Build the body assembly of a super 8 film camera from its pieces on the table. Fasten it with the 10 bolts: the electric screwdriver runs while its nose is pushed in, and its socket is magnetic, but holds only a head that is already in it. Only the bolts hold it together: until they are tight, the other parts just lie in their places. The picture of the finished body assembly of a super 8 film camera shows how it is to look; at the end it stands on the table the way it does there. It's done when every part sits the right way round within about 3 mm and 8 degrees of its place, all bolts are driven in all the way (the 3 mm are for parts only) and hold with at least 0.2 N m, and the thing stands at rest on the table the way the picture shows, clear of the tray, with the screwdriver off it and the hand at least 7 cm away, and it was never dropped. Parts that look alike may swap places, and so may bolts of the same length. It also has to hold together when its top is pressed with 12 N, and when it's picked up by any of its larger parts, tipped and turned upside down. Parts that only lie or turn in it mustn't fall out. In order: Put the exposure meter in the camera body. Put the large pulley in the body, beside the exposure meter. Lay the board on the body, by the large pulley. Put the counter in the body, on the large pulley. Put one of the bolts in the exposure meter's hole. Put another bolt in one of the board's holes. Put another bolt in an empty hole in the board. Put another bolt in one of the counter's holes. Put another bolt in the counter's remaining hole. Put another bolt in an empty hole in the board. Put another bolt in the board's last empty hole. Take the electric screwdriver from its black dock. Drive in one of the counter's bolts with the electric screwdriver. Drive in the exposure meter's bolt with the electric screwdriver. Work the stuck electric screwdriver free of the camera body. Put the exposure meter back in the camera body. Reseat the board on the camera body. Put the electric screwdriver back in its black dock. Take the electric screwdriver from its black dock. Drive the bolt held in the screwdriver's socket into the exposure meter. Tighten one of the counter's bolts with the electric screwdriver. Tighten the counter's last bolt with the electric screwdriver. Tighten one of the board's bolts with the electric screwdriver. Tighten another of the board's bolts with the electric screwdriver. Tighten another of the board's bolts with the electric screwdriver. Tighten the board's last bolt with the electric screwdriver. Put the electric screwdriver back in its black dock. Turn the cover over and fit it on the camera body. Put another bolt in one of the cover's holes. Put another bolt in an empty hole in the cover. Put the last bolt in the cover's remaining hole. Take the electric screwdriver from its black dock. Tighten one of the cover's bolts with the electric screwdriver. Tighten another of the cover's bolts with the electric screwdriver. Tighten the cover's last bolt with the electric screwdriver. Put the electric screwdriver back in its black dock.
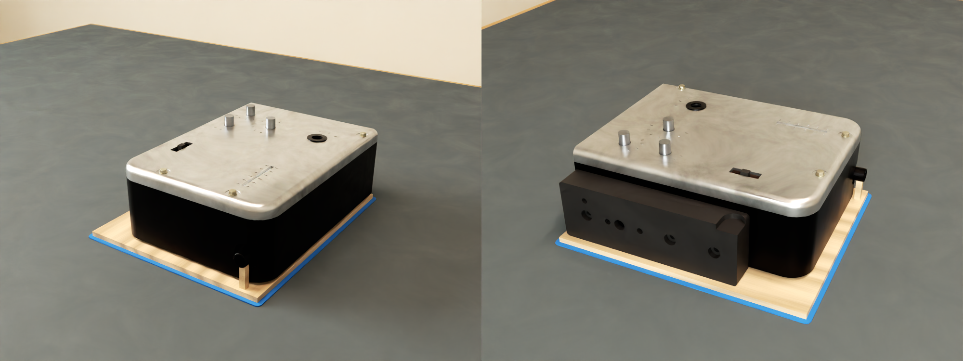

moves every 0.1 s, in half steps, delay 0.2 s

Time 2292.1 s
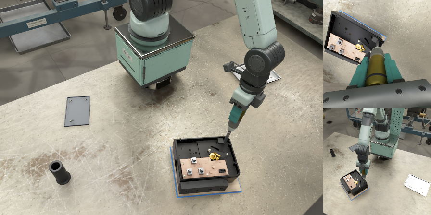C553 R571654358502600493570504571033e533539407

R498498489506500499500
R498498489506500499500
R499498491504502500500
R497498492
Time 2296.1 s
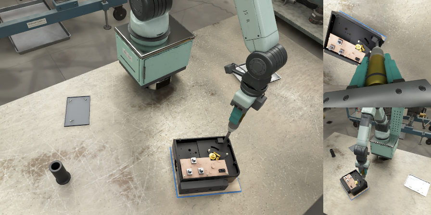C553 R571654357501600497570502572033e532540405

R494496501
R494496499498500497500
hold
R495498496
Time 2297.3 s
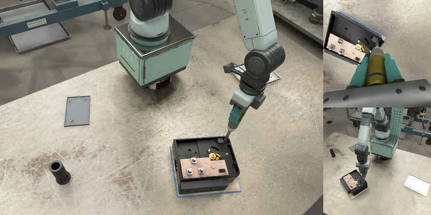C553 R571654358502600495570502572033e532539406

R494498501495502496500
R494498501
hold
R497498495501500497500
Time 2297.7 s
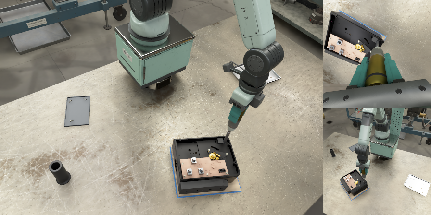C553 R571654358502600493570503571033e532539407

R497498492503500498500
R498498489504500500500
R498498489506500499500
R498498489504500500500
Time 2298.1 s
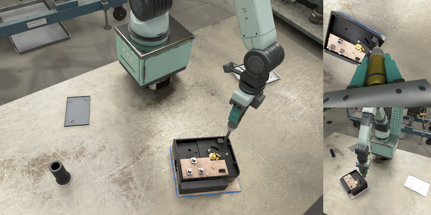C553 R571654358502600494570503571033e532539406

hold
R493496497501502497500
R494496501497502495500
R493498504495500496500
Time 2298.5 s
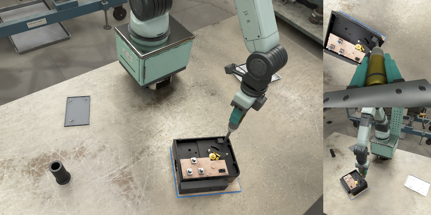C553 R571654357501600497570502572033e533540405

R493498504495500496500
R493498500497500495500
R494498499
R497498495501502497500
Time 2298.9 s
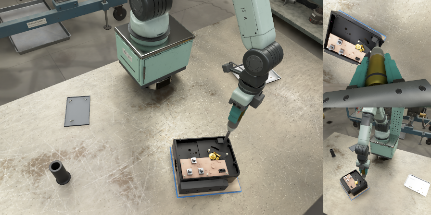C553 R571654358503600493570503571033e532539407

R497498492503502498500
R498498489504500500500
R498498489506500501500
R498496489
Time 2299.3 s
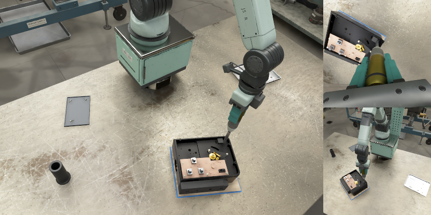C553 R571654358502600494570502571033e532539406

hold
R493498497
R493498500498500497500
R493498500498500497500
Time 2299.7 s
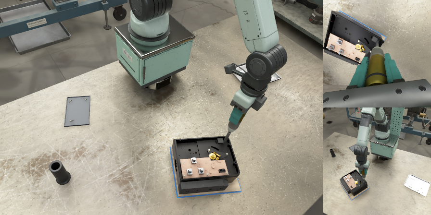C553 R571654357501600496570502571033e533540405

R494498499
hold
R495498496501502497500
hold
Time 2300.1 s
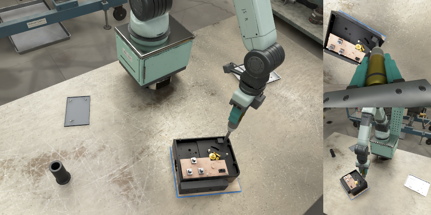C553 R571654358502600495570502572033e532539406

hold
hold
hold
hold
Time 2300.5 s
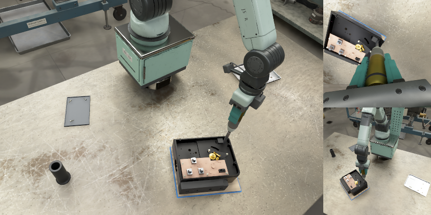C553 R571654358502600495570502571033e532539406

hold
R493498497499500498500
R494498501498500497500
R492498503497500495500
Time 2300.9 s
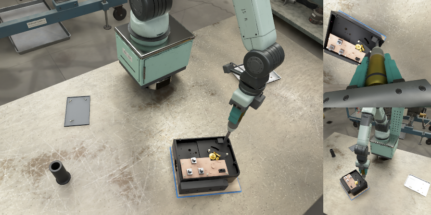C553 R571654358503600495570502571033e532539406

R493498500
R495498496
R497498492503502501500
R498498489506502501500
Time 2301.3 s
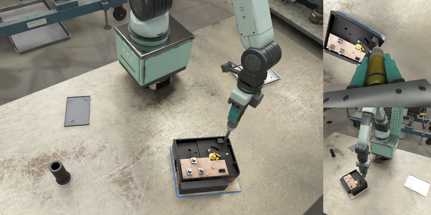C553 R571654358504600493570502572033e531538407

R498498489506500501500
R498498489504500500500
hold
R495496496
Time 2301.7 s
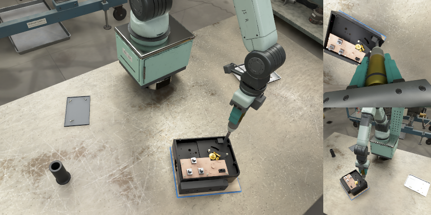C553 R571654357502600496570502572033e532539405

R493498500498500497500
R492498503497500495500
R492498503495502496500
R491498501497502495500
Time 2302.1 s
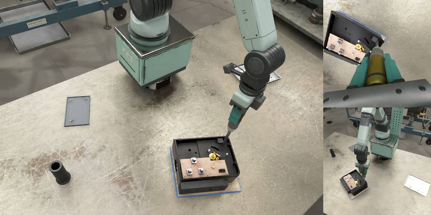C553 R571654358503600495570502572033e532539405

hold
R495498496501500497500
R497498492503500501500
R499498491506500501500
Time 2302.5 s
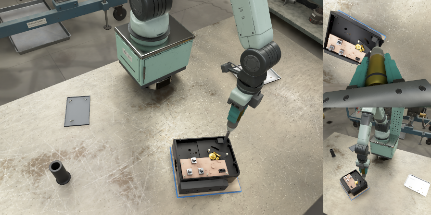C553 R570654358504600493570502571033e531538407

R500498488506500501500
R499498491506500501500
R497498492
R495498496501502497500
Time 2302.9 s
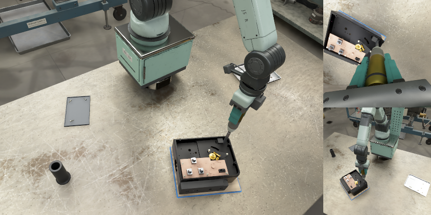C553 R571654357502600496570501572033e532539405

R493498500498502497500
R493498500498500497500
hold
hold
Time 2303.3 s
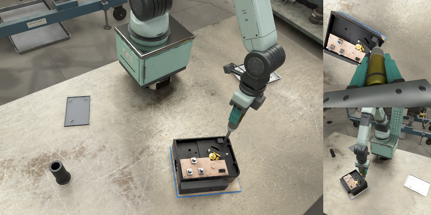C553 R571654357503600495570502571033e532539405

hold
hold
hold
hold
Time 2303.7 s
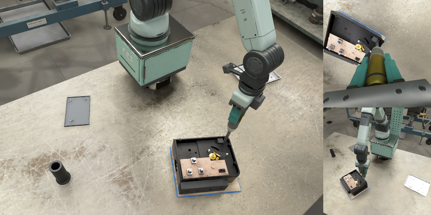C553 R571654357503600495570501571033e532539405

hold
hold
hold
R493498497
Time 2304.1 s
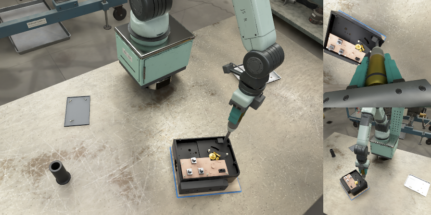C553 R571654357503600495570501571033e532539406

R493498500498502497500
R491498501497500495500
R493498500498500497500
R495500496
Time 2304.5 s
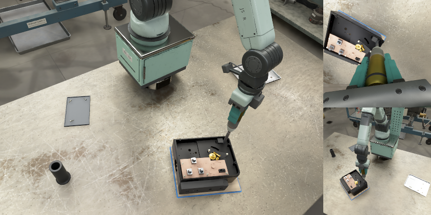C553 R571654358504600494570502571033e531539406

R497496492503500501500
R498496489506500501500
R498498489506502501500
R498498489506502501500
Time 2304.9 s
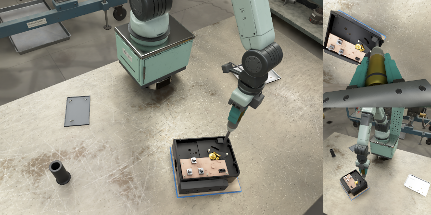C553 R571654358503600495570501572033e531539406

hold
R495498496500500500500
R494498499499500498500
R491498501498500497500
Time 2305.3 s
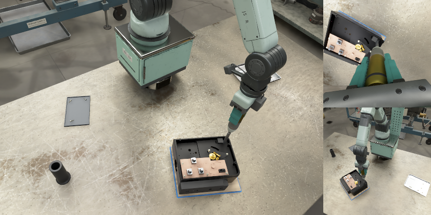C553 R571654357502600497570501571033e532540404

R489498502495500496500
R491498501495500496500
R493498500
R495498496
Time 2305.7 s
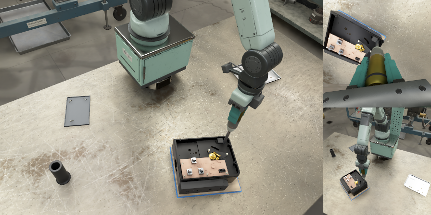C553 R571654358504600494570502572033e531539406

R497498492503502501500
R498498489506502501500
R498496489506500501500
R498498489506500501500
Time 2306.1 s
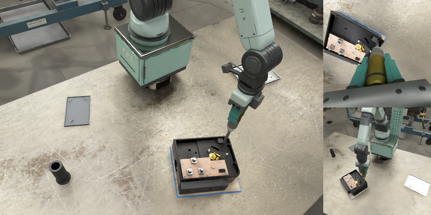C553 R571654357503600495570501571033e531539406

hold
hold
R493498497499500498500
R493498500498500497500
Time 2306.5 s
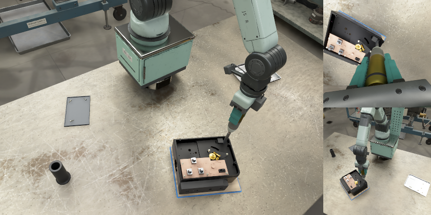C553 R571654357502600497570501571033e532540404

hold
hold
hold
hold
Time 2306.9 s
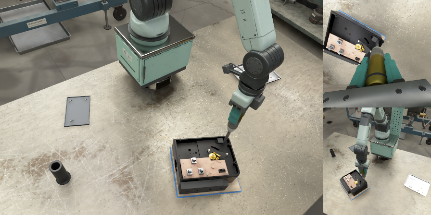C553 R571654357503600495570501572033e531539405

hold
hold
hold
hold
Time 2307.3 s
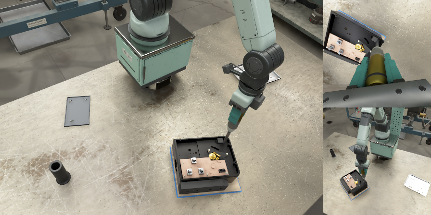C553 R571654357503600495570501572033e531539405

hold
hold
R492498498498502497500
R491498501495502496500
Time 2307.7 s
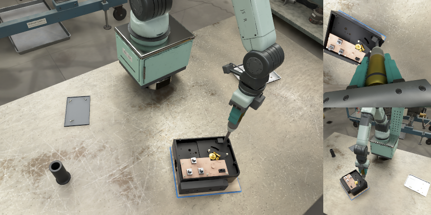C553 R571654357503600495570501572033e531539405

R493498500
hold
R496498493503500501500
R498496489504500502500
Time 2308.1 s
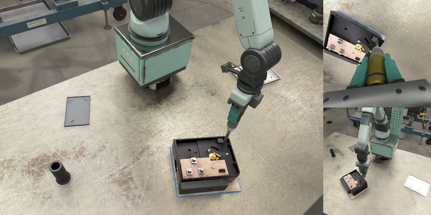C553 R570654358504600493570502571033e531538406

R500496488505500504500
R500498488507500503500
hold
hold
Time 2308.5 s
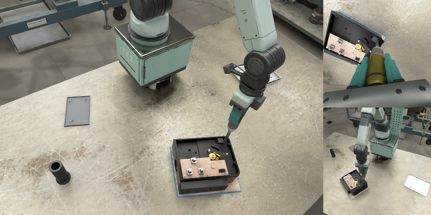C553 R571654357502600496570501572033e532539405

R493498497499502498500
R491498501498502497500
R491498501495500496500
R491498501495500496500
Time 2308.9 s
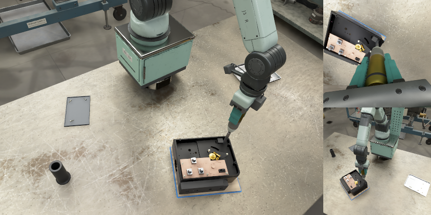C553 R571654357502600496570501571033e532540405

R492498498
hold
R496498493501500502500
R499496491504500502500
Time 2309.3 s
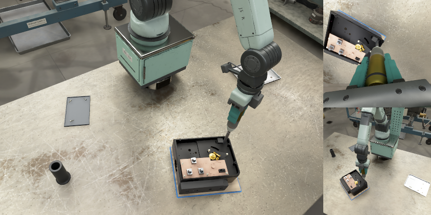C553 R570654358504600494570501571033e531538406

R500496488505502504500
R498498489507502503500
R496498490
hold
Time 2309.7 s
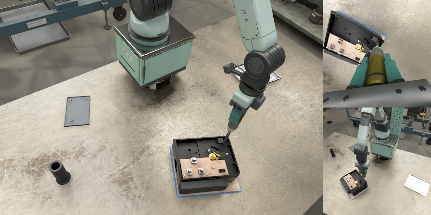C553 R571654357502600496570501571033e532539405

R493498497500500500500
R493498500497500499500
R492498498499500498500
hold
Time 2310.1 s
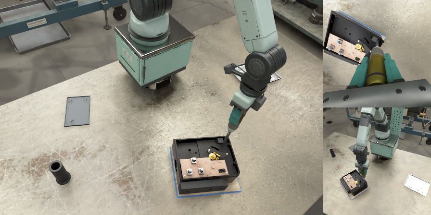C553 R571654357502600496570501571033e532539405

hold
hold
hold
hold
